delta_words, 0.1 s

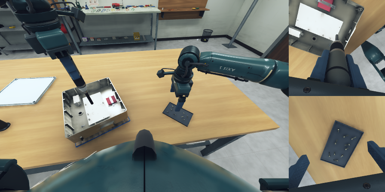R 146 379 323, 0 100 0, 0 0 100, 110. L -222 192 272, 0 100 0, 64 0 -77, 29. Base. Head 0 48. Camera 514, 0 74 67, 100 0 0

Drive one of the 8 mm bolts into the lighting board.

R left 1 down 13 L left 1 up 2 near 1 close 14 B500500500
